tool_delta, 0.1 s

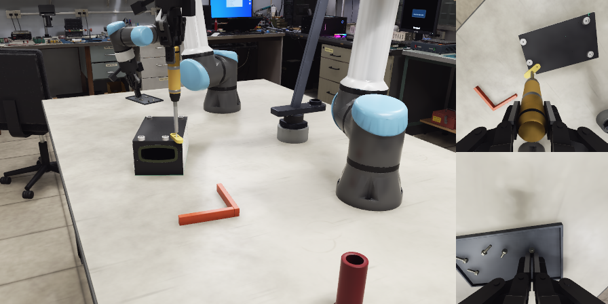R -389 441 1835, 21 97 14, -58 1 82, 2. L -130 154 1044, 0 100 0, 25 0 97, 30. Camera 471, 0 36 93, 100 -1 0

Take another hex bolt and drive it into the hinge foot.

R500500500500500500498 L500500502500500500471
